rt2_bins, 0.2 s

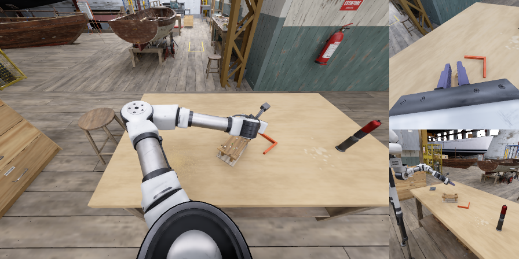R 726 -295 239, 71 -49 -50, -57 -82 0, 15. Base. Head 0 46. Camera 251 0 672, 69 0 -72, 0 -100 0

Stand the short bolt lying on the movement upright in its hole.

0 128 128 124 128 128 128 220 128 128 128 128 128
